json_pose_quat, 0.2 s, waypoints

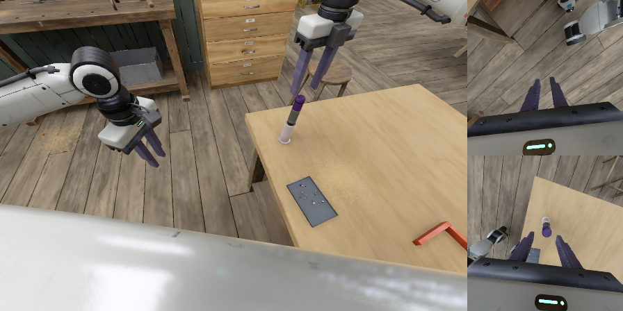R 595 -133 250, 0 -1 -100, 51 -86 1, 58. L 368 268 131, 0 0 -100, -98 17 0, 26. Base. Camera 140 10 545, 54 8 -84, 14 -99 0
{"right": {"position": [0.595, -0.133, 0.250], "rotation": [0.003, 0.965, 0.263, -0.001], "gripper": 0.058}, "left": {"position": [0.368, 0.268, 0.131], "rotation": [0.001, -0.643, 0.766, 0.002], "gripper": 0.026}, "base": [0.000, 0.000, 0.000]}

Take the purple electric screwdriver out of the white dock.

{"right": {"rotation": [0.003, 0.965, 0.262, 0.000]}}
